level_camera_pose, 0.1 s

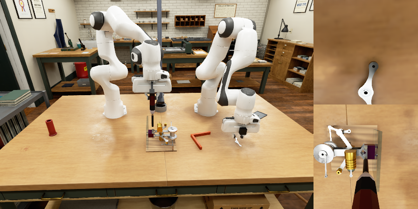R -29 380 877, -1 100 0, -100 -1 -2, 28. L 467 626 863, 0 100 0, 100 0 -5, 34. Camera 674, -1 43 90, 100 1 0
R493595469499600500400499498028 L617657466500600500600500495034

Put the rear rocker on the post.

R493595469499600500400499498000 L617661466500600500600500495034
